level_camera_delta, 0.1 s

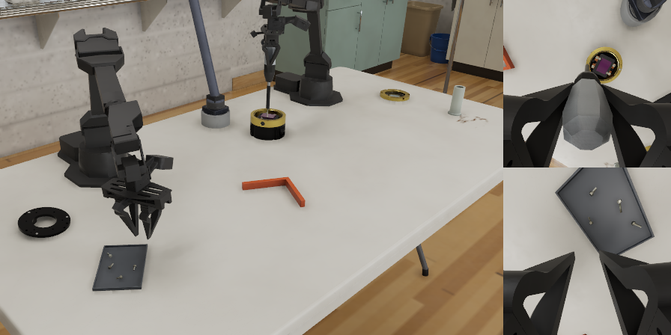R -214 627 938, 9 100 0, -89 8 46, 30. L 64 448 1596, 0 100 -2, -2 2 100, 33. Camera 703, 1 45 89, 100 -2 0

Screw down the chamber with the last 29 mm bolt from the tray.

R465505488498481506499 L500500500500500500496
